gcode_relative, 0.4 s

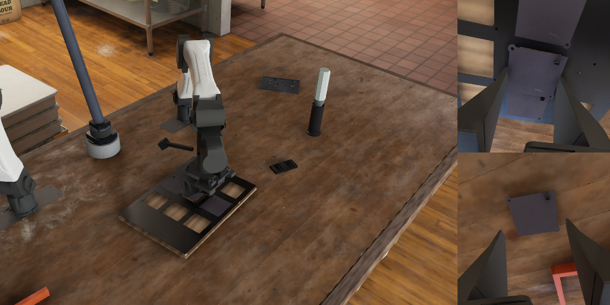R 205 -530 47, 0 0 -100, 14 99 0, 75. L 361 28 43, 1 -2 -100, -10 99 -2, 60. Camera 1034 -653 883, -51 62 -60, 75 66 4

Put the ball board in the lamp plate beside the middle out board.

T1 G91 G1 X-1.2 Y0.6 Z-8.2 A0.4 B0.3 C-0.9 S74.6
T2 G91 G1 X-0.6 Y0.1 Z-0.7 A0.0 B0.0 C0.0 S57.4
